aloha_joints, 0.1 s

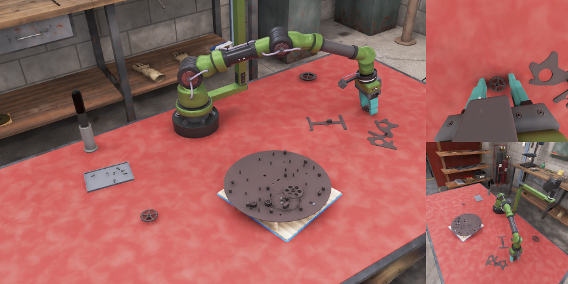R joints -56 67 17 46 -34 67 -25, 280 573 16, 6 21 -98, 97 -25 0, 50. Camera 1238 -579 917, -72 37 -59, 50 87 -6
[-0.981, 1.164, 0.305, 0.806, -0.596, 1.171, -0.429, 0.54]

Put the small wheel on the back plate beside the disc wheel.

[-0.983, 1.160, 0.303, 0.806, -0.595, 1.173, -0.421, 0.11]
